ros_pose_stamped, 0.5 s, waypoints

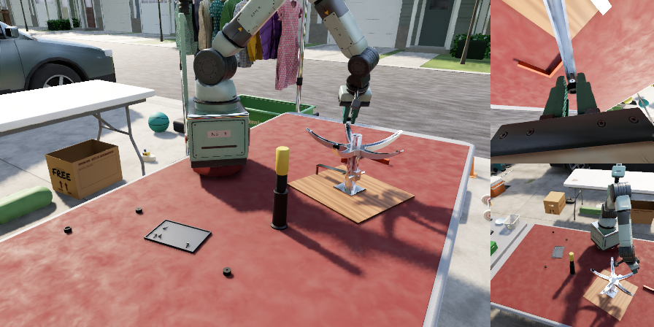R 445 -147 210, 11 41 -91, -97 25 -1, 18. Camera -134 -1239 548, 18 90 -40, 98 -19 1
pose: {position: {x: 0.4445, y: -0.1474, z: 0.2102}, orientation: {x: -0.599, y: 0.772, z: 0.130, w: 0.172}}
gripper: {position: 0.0175}

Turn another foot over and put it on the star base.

pose: {position: {x: 0.4446, y: -0.1476, z: 0.2044}, orientation: {x: -0.599, y: 0.772, z: 0.129, w: 0.171}}
gripper: {position: 0.0140}
